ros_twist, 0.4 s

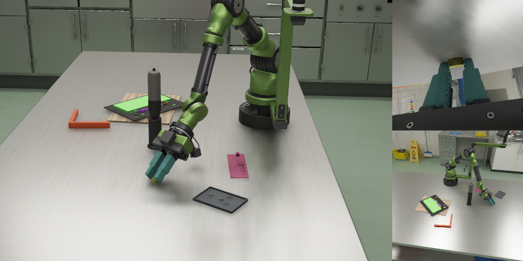R 317 464 19, 45 65 -61, -82 57 0, 20. Camera 156 1829 712, 4 -92 -38, -100 -4 1

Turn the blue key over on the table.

twist: {linear: {x: 0.003, y: -0.012, z: 0.062}, angular: {x: -0.36, y: 0.11, z: 0.14}}
gripper: {position: 0.017}
